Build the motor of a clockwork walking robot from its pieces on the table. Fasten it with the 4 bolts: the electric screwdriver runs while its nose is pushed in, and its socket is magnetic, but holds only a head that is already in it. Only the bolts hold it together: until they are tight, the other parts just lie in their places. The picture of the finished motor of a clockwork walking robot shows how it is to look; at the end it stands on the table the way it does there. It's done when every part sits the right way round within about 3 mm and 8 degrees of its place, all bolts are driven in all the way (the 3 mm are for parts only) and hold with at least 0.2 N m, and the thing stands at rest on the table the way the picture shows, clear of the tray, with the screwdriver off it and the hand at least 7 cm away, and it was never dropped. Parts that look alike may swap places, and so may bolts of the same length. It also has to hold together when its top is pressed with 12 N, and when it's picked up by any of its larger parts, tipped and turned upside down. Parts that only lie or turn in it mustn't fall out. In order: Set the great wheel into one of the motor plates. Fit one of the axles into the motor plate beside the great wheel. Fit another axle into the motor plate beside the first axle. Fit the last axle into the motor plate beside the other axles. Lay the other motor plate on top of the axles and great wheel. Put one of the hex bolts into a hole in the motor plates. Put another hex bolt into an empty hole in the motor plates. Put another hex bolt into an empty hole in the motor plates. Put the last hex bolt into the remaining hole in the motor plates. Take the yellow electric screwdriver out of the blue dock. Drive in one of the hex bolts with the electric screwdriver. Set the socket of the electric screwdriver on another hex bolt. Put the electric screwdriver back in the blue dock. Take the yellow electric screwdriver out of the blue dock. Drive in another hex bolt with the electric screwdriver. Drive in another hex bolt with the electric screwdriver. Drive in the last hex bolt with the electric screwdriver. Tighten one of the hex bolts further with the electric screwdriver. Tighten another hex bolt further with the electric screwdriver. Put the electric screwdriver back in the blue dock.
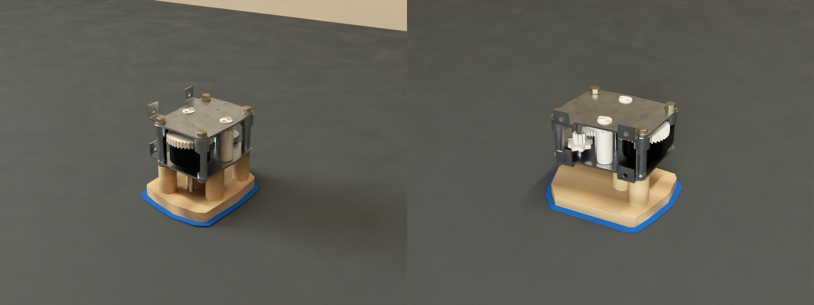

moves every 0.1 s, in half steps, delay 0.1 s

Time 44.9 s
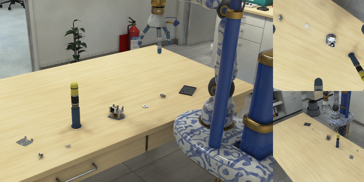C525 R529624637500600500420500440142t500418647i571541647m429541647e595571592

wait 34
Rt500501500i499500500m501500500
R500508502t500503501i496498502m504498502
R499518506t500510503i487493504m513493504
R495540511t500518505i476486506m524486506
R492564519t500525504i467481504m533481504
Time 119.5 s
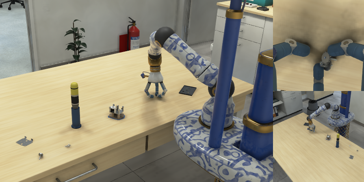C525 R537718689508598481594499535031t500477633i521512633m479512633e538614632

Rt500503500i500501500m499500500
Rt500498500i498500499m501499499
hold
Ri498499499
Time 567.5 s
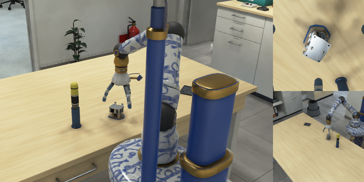C525 R489694632501600500452501412142t500418647i570541647m429541647e541594582

hold
hold
B500496500
B500489500
B500480500
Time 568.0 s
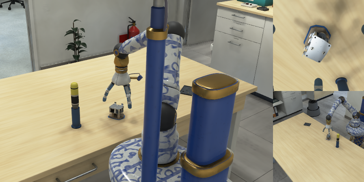C525 R490694633501600500452501412142t500418647i570541647m429541647e541594582

B500472500
B501465500
B501459500
B500454500
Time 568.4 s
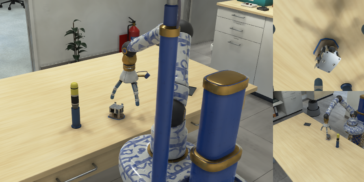C525 R500694641501600500452501412142t500418647i570541647m429541647e550594589

B500449500
B501445500
B501443500
B501442500
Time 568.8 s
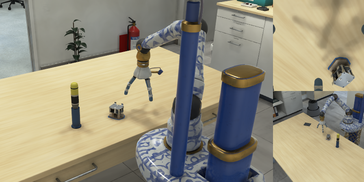C525 R518694655501600500452501412142t500418647i570541647m429541647e567594603

B500442500
B500445500
B501448500
B501452500
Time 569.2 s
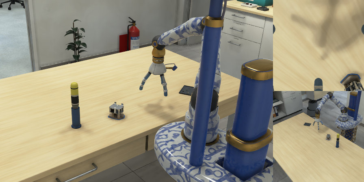C525 R537694670501600500452500412142t500418647i570541647m429541647e587594618

B500457500
B500463500
B501470500
B501478500
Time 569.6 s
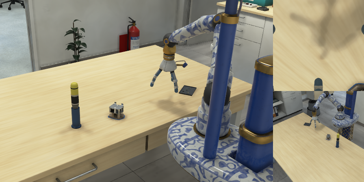C525 R551694681501600500452500412142t500418647i570541647m429541647e601594629

B500486500
hold
hold
hold
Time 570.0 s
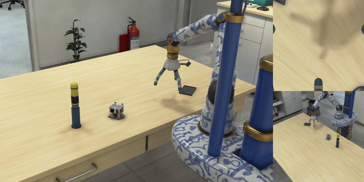C525 R555694684501600500452500412142t500418647i570541647m429541647e607594634

hold
hold
hold
hold
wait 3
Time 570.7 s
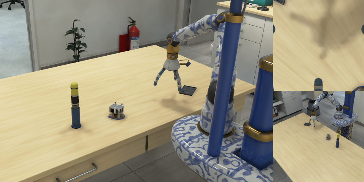C525 R555694684501600500452500412142t500418647i570541647m429541647e606594633

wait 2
Rm501500500
R503500503500502500500t500502500i497498501m503498501
R508500508500506500500t500509503i488493504m512493504
R520502521500512500500t500517505i478487506m522487506
R532506534500520500500t500527504i465480504m535480504
R542508544500528500500t500520502i474485502m526485502
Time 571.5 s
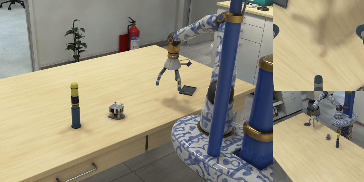C525 R557694686501600500448501414126t500426650i560535650m439535650e607595634

R550508550500532500500t500519499i475485497m525486497
R554508553500534500500t500508497i490494496m509495496
R558508554500536500500t500519494i477487486m523487486
R557510556502536498500t500520492i486492490m514492490
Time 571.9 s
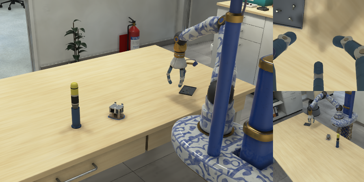C525 R567696696500600499430500429061t500452651i529517650m471517650e609599637

R555510555502536498500t500530488i479488485m522487485
R550510550500532500500t500518492i491495488m509495489
R545508545500528500500t500496496i510505493m491505493
R535506534502522498500t500491495i516509498m484509498
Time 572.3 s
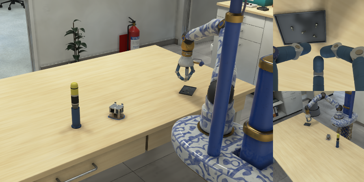C525 R579698708500600499414500449009t500481639i508505634m492505635e612604641

R522502521502514498500
R512500511502508498500
Rm497502500
R500500502500500500500t500500499
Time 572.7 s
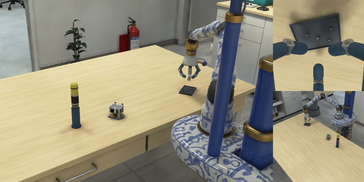C525 R584699713501600500408501460038t500472634i523513632m477513633e612607643

Rt500500498
hold
hold
hold
hold
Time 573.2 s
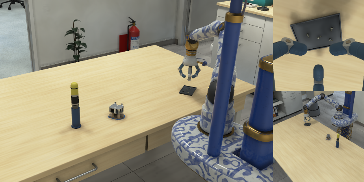C525 R584699713501600499408501460040t500472632i524514632m476514633e612607643

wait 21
R500502500500504500500
R502506502500508500500t500504500i497499500m503498500
R505510505500514500500t500503499i497498498m504498498
R508514508500520500500t500507497i491495495m510494495
R510520510500526500500t500511494i485491490m515491490e504514509
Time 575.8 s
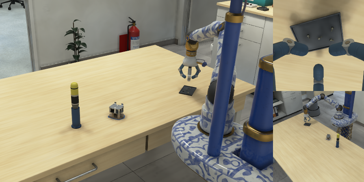C525 R585700714501600499406501466035t500474632i522513632m478513633e612608644

R512524511500532500500t500511495i486492492m514492491
R514526511500534500500t500511495i487492492m513493492
R512526513500530500500t500507499i492496498m508496498
R510526512502528500500t500507499i492496498m507496499
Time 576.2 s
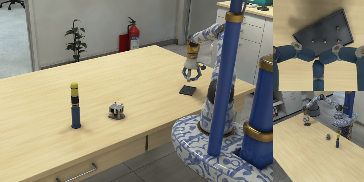C525 R587705716501600499401500487004t500487626i508504623m493504623e612611646

R507526508502522500500t500508499i490495496m509496497
R503522505500512500500t500509497i488494493m512494494
R502518502t500509496i487494491m512494492
R500512500t500508497i489495493m511494493
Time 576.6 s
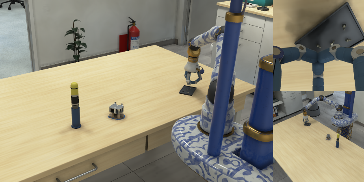C525 R589711718500600499400500503000t500491628i506503627m494503627e611615648

Rt500496505i505504505m495503505
hold
hold
Rt500497501m497502502
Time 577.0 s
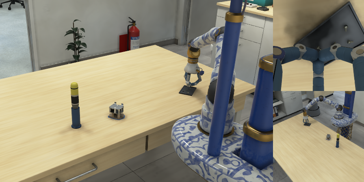C525 R589712718500600499400500503004t500490632i509505631m492504631e611615649

Rt500497500i503502501m497502501
Ri502501500
hold
Rt500502500i499499500m501499500
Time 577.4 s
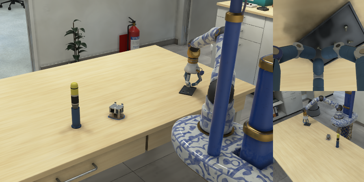C525 R589712718500600499400500503013t500486633i512507633m488507633e611615649

Rt500503499i497498498m504498498
Rt500505497i494496496m507496496
Rt500501500i499500500m501500500
Rt500499501
Rm497502502
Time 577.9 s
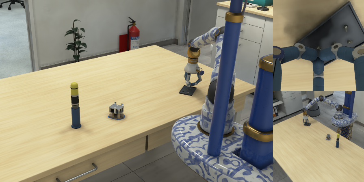C525 R589712718500600499400500503003t500490631i509505630m492504631e611615649

hold
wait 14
R500500500
R500508500500502500500
R500518498
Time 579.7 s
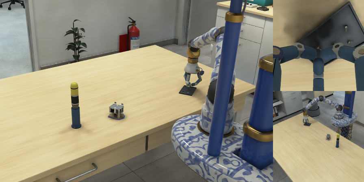C525 R589712718500600499400500503009t500488633i510506632m489506633e611615649

R500524498
R500522500
R500516500502502500500
R502510500
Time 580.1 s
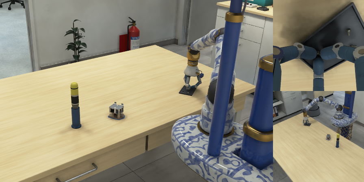C525 R589717718500600499400500504009t500488633i510506632m489506633e611617650

hold
R500502500
hold
hold
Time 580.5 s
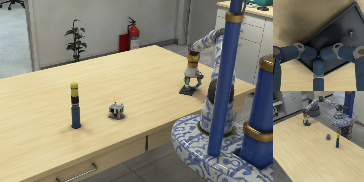C525 R589718718500600500400500505009t500488633i510506632m489506633e611618650

Rt500501500
Rt500505500i496497500m504497500
hold
R500502500t500505500i496497500m504497500
Rt500500499i499500499m501500499
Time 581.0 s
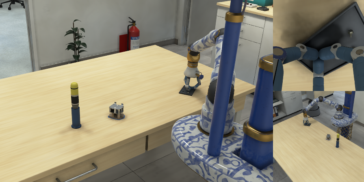C525 R589718718500600500400500505002t500491633i508504633m492505633e611618650

Rt500502498i497499497m503498497
Rt500503497i496498496m504498496
Rm504498497
Ri496498498
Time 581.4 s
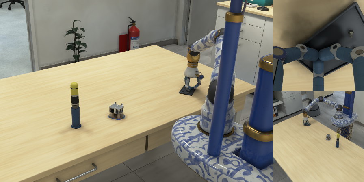C525 R589718718500600500400500505001t500492632i507504632m492504632e611618650

hold
R500498500
R500492500i497498498m503498498
R500486500
